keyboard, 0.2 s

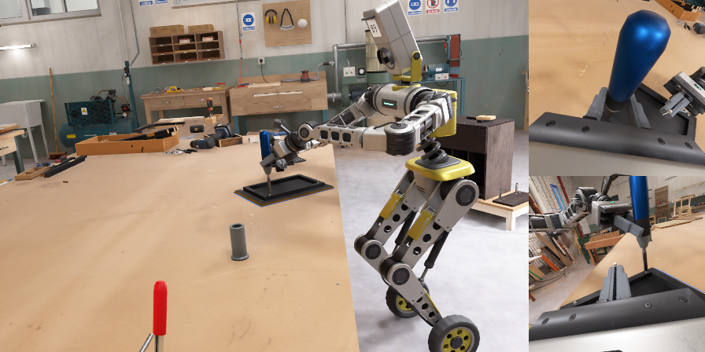R 36 421 1700, 14 0 -99, -99 0 -14, 2. L -21 375 1585, -70 54 47, 56 0 83, 34. Base. Camera 521, -2 26 97, 100 8 0

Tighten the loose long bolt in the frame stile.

R> z2 L> x10
